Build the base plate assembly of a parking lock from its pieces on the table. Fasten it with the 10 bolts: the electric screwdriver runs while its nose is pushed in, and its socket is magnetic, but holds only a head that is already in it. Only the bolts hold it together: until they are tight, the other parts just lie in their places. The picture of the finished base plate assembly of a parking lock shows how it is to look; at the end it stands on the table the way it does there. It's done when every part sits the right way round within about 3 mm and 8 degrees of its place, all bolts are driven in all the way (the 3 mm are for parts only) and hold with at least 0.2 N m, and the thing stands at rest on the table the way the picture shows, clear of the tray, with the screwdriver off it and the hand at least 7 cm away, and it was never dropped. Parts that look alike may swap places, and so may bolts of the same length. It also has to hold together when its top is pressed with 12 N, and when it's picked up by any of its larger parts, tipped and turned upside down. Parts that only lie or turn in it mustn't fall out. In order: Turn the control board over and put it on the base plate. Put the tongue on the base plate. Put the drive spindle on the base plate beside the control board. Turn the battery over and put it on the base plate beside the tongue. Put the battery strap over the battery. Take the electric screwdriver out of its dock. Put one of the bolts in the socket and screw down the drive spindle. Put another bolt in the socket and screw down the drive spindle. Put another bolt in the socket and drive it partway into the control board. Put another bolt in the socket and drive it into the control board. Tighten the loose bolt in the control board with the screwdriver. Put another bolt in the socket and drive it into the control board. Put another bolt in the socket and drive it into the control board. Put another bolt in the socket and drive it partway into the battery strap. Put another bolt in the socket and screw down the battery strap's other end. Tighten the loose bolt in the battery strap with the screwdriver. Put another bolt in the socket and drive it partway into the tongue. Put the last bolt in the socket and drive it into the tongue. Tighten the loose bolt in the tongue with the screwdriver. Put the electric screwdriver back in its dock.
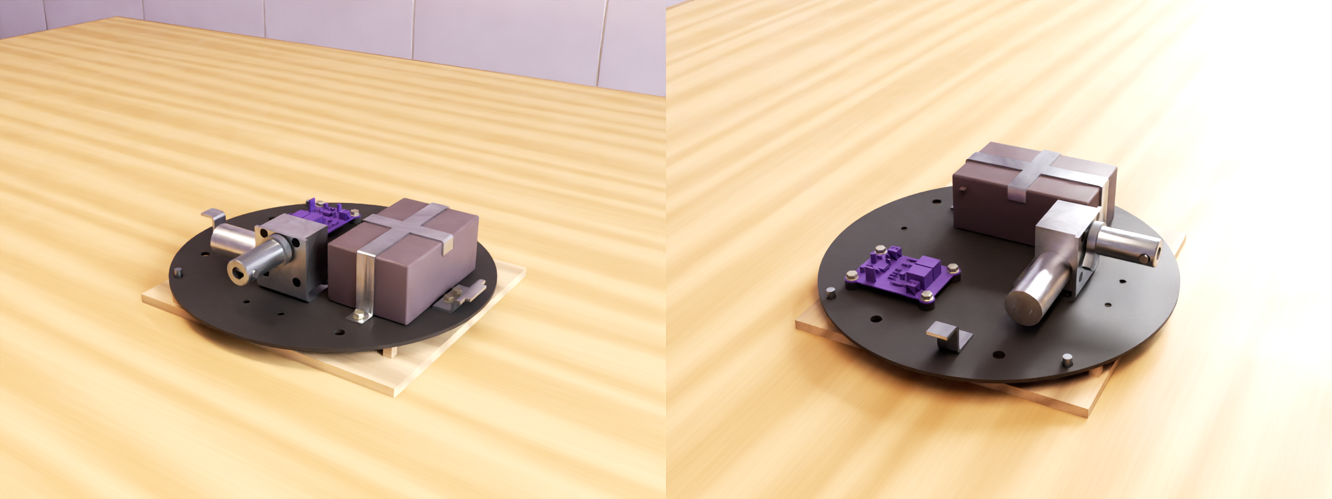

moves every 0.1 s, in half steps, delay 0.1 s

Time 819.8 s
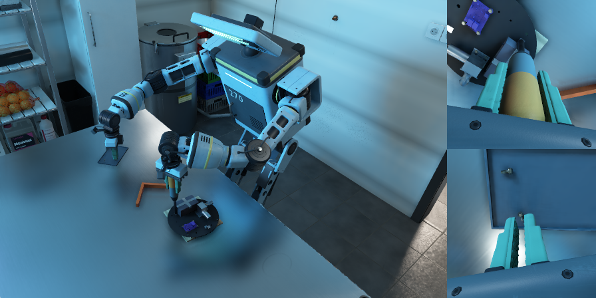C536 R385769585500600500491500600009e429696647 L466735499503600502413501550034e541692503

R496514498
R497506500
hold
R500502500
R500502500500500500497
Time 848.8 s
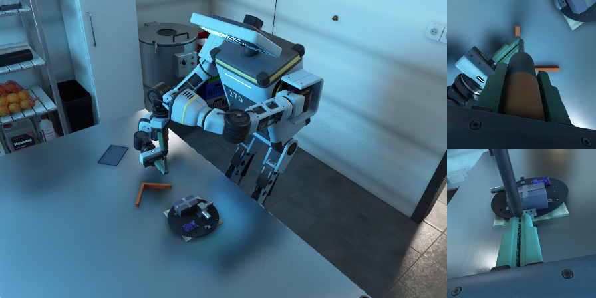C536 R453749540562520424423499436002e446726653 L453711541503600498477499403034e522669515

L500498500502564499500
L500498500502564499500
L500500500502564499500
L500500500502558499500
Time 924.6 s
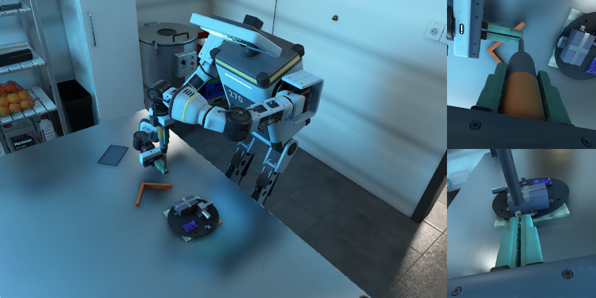C536 R453749540563519425423500436002e450730651 L452708540502600499564498423034e522667514

R500498500 L498504504
hold
hold
hold
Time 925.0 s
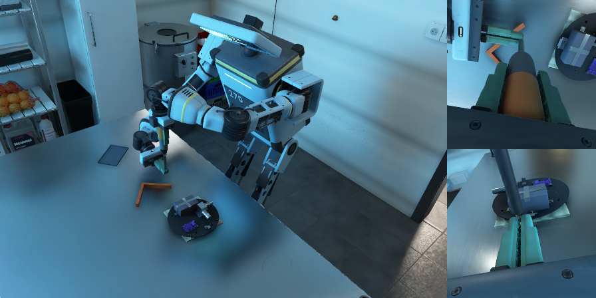C536 R453749540563519425423500436002e450730651 L452709541503600498564496423034e521667515

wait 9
L503500500
L503502500
L500502500500508500500
L500500500502524499500
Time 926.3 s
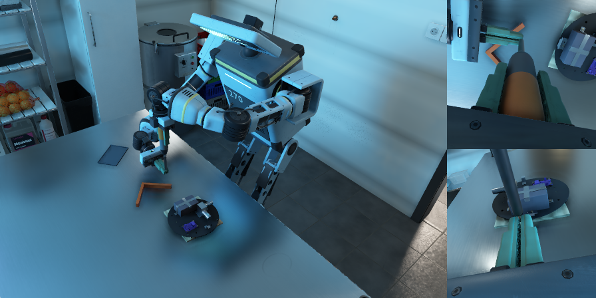C536 R453749540563519425423500436002e450730651 L452710541503600498564496423034e522668515

L500500500502542499500
L500500500502556499500
L500500500502562499500
L500500500502564499500
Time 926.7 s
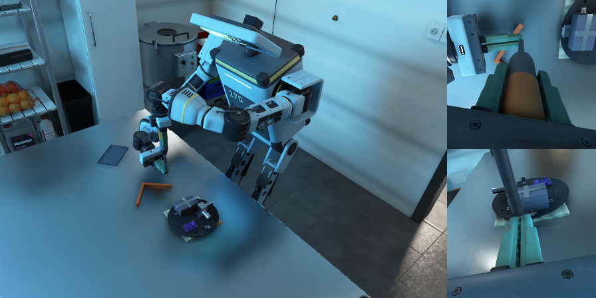C536 R453749540563519425423500436002e450730651 L452710541503600498534497406034e522668515

L500500500502564499500
L500498500502564499500
L500498500502564499500
L500500500503564498500
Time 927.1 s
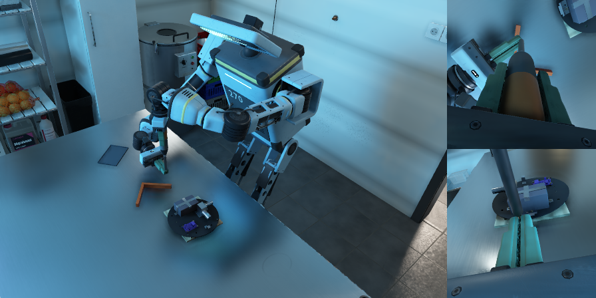C536 R453749540563519425423500436002e450729651 L452710541503600497493498400034e521668515

L500500500503564498500
L500500500503566498500
L500500500503566498500
L500498500503564498500
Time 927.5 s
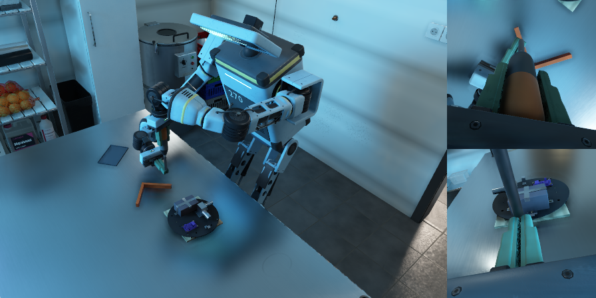C536 R453749540563519425423500436002e450729651 L452710541504600498441500419034e521668515

L500498500502558499500
L500500500502552499500
L500500500502536499500
hold
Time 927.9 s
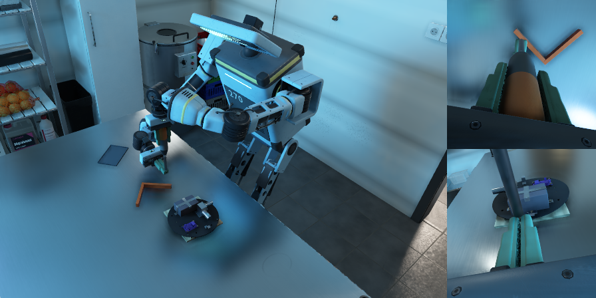C536 R453749540563519425423500436002e450729651 L452710541504600497415502447034e521668515

hold
hold
hold
Le496542511
hold
